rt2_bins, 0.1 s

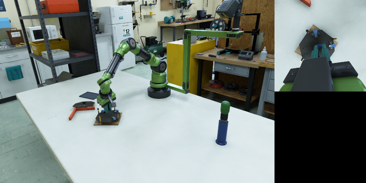R 461 42 65, -19 -38 -91, -98 -1 21, 14. Camera 946 965 590, -56 -73 -38, -77 63 -6

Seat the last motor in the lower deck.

0 128 128 128 123 125 105 255
